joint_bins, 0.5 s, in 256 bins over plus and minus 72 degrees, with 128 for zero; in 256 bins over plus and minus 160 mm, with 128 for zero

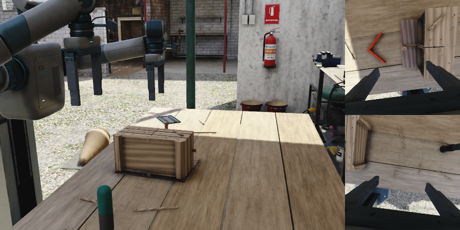R joints 109 63 -77 109 -70 115 -129, 495 -391 1120, 0 0 -100, 0 -100 0, 128. L joints 98 24 -78 101 -80 103 -101, 566 74 1032, 0 1 -100, 0 -100 -1, 128. Torso joints 630. Base. Camera 962 -1291 1329, -23 94 -26, 97 23 -2

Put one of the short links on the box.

128 128 128 128 128 128 128 255 128 128 128 128 128 128 128 255 128 128 128 128
